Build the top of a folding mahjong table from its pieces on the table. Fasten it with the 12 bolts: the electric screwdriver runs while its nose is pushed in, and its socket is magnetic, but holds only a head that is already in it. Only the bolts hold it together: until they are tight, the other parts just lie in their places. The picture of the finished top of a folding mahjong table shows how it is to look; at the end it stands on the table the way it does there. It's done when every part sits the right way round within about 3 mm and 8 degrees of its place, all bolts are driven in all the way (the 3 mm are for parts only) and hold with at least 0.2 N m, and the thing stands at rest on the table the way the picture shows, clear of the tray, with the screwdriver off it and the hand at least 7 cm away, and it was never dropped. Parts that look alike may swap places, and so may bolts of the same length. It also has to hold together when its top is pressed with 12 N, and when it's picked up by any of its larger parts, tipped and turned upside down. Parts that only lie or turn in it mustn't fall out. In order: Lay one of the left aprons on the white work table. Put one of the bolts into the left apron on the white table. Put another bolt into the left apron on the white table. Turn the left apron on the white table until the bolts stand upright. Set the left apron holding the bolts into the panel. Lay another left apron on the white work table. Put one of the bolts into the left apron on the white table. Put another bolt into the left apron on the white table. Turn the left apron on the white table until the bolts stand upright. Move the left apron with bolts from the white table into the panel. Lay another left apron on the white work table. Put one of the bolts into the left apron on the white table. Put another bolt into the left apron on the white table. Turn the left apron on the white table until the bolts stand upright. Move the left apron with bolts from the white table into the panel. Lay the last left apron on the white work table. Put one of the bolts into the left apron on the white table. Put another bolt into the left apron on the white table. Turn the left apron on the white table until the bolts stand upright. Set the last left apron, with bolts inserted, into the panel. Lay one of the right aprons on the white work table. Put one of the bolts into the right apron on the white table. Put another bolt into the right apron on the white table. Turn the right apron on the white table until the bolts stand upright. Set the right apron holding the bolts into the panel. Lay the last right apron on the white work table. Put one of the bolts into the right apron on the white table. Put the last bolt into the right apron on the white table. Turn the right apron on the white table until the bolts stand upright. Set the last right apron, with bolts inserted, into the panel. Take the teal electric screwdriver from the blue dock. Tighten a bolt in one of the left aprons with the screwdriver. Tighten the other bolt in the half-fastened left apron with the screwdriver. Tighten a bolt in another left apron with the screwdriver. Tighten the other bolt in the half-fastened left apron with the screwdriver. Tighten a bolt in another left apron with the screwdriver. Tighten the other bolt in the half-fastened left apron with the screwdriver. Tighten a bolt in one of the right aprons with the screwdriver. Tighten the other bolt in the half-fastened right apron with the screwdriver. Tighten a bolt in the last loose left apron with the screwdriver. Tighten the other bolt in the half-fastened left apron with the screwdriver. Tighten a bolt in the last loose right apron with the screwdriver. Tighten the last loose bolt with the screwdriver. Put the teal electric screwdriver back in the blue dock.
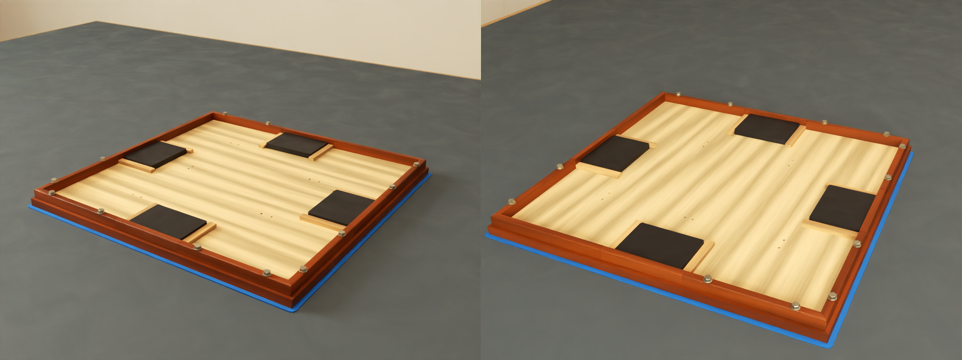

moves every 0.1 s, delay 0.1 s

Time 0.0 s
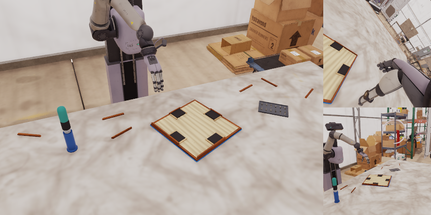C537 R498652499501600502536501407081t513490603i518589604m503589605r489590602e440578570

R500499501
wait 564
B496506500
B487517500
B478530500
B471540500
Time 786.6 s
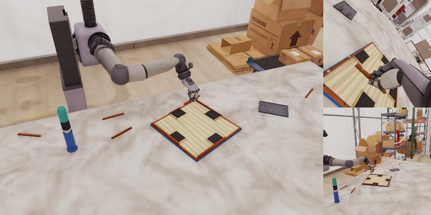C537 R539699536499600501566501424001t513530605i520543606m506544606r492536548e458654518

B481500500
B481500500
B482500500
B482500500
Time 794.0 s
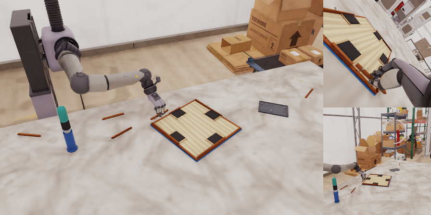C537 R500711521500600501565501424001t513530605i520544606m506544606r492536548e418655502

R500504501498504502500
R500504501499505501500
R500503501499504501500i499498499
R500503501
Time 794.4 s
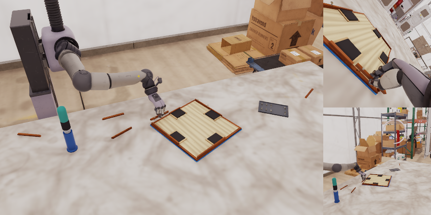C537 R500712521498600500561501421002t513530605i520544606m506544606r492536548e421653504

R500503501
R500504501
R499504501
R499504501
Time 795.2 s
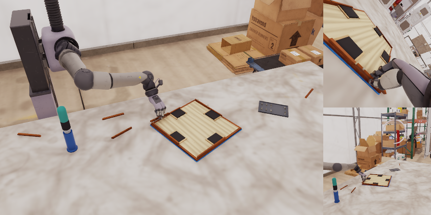C537 R500715521498600500561501421001t513530605i520544606m506544606r492536548e422652505

R499502500502500497500
R499502500502500497500
R499502500502500497500
hold
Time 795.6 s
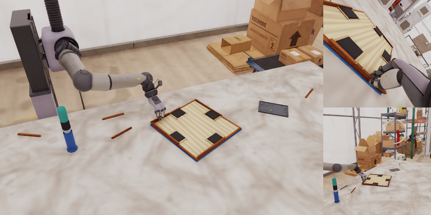C537 R500716521501600502561501420001t513530605i520544606m506544606r492536548e421653504

hold
hold
hold
hold
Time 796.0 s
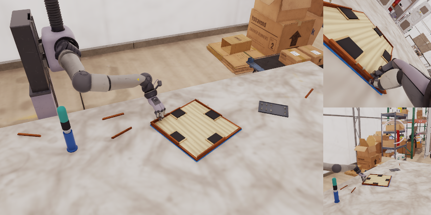C537 R500717521502600503561501420001t512530605i520544606m506544606r492536548e420654503

hold
hold
hold
hold
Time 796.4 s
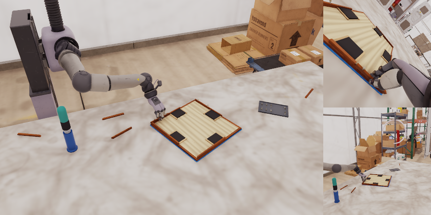C537 R500717521502600503561501420001t512530605i520544606m506544606r492536548e420654503

R501499500
R501499500500499500500
R501499500
R501499500500498499500
R502499500500498499500
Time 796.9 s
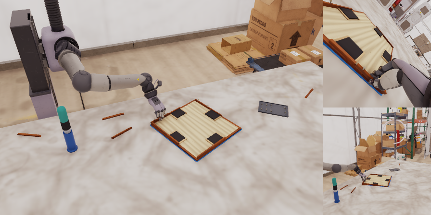C537 R501716521502600503561501421002t512530605i520544606m506544606r492536548e420654503

Rm499495498
R502500500500498500500
Rm499496498
hold
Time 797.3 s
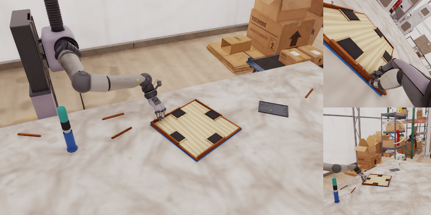C537 R501716521502600503563501422002t512529605i520543606m506543606r492536548e419654503

R502500500
R502501501i500499499
hold
hold
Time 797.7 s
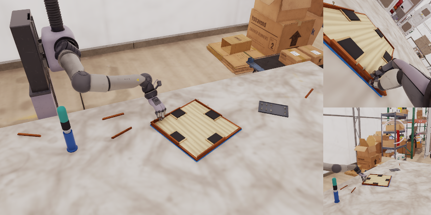C537 R501717521502600504563501423002t511529605i520543606m505543606r492536548e419654503

Rt502508498m500498499
Rt501502500i500500501m500499500
Rt500499500i500501501m500501500
Rt500498500i500503501m500503500
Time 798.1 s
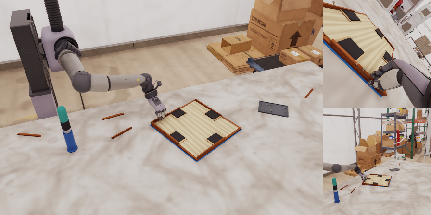C537 R501717521502600504563501423003t511527606i520543606m505543606r492536548e420654503

Rt501497500i500504501m500504500
Rt501497500i499505501m500505500
Rt501499500i499506500m500504500r500499502
Rt501503499i500507500r500499504
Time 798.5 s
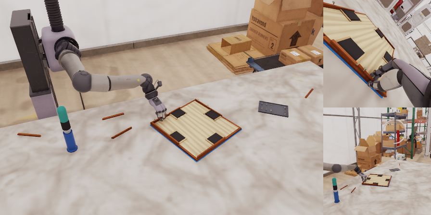C537 R502717521502600503563501423009t512525606i519546607m505547606r492536548e420654503

Rt501504499i501506500r500498505
Rt500504499i502505500r500499505
Ri501504500
Rt500502500i501504500r500500502
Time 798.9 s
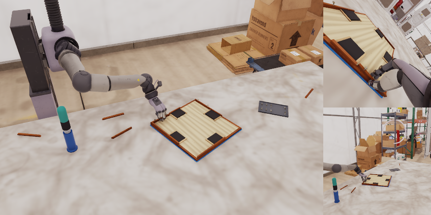C537 R502717521502600503563501423009t512527605i519548607m505550606r492534553e420654503

Ri501504500
Ri501504500r500500501
Ri501504500
Ri501504500
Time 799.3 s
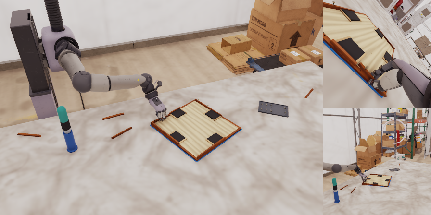C537 R501717521502600503563501423007t512529605i520548607m505550606r492534555e420654503

Ri501504500
Ri501504500
Ri501504500
Ri501504500
